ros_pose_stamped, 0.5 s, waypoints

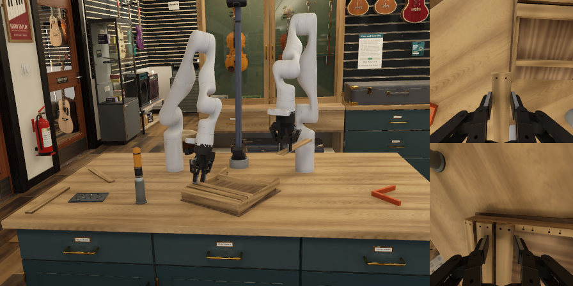R 417 -133 81, 19 -15 -97, -85 48 -24, 43. L 401 224 214, 0 -2 -100, -47 -88 2, 31. Camera 2002 176 633, -96 -14 -24, -14 99 -4
right_pose: {position: {x: 0.4171, y: -0.1328, z: 0.0806}, orientation: {x: -0.499, y: 0.858, z: -0.114, w: 0.046}}
right_gripper: {position: 0.0427}
left_pose: {position: {x: 0.4005, y: 0.2235, z: 0.2135}, orientation: {x: 0.970, y: -0.244, z: 0.000, w: 0.008}}
left_gripper: {position: 0.0305}

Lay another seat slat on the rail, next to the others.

right_pose: {position: {x: 0.4160, y: -0.1318, z: 0.0941}, orientation: {x: -0.499, y: 0.858, z: -0.114, w: 0.046}}
right_gripper: {position: 0.0432}
left_pose: {position: {x: 0.3880, y: 0.1553, z: 0.2199}, orientation: {x: 0.907, y: -0.422, z: -0.001, w: 0.011}}
left_gripper: {position: 0.0217}
